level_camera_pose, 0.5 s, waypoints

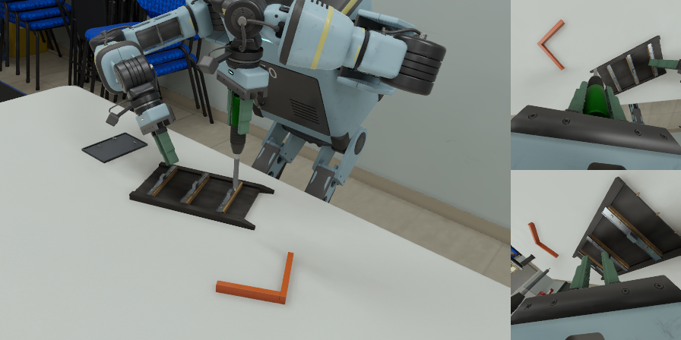R -147 603 1069, 45 83 -34, -39 52 76, 22. L 1 439 937, -1 100 -1, -52 0 85, 31. Base. Camera 1461, 4 50 87, 100 -8 0
R463651517545583466461552576022 L500610484499600499448500585031 B500500500

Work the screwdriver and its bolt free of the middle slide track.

R477652518508600495409510540022 L516610476499600499448500585000
